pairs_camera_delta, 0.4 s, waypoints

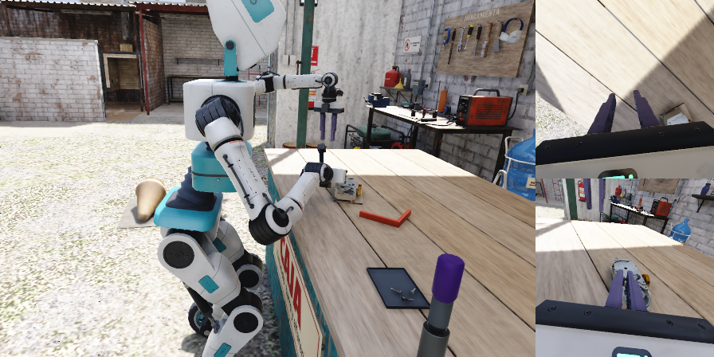R 265 -7 1318, 45 5 89, 88 13 -45, 8. L 277 -188 1615, 2 94 33, 82 18 -55, 39. Base. Camera 479, 3 -95 -31

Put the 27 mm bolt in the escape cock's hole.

R: position x=+0 y=+11 z=+2 grip=-8 | base forward=+0 left=+0 turn_left=+0.0
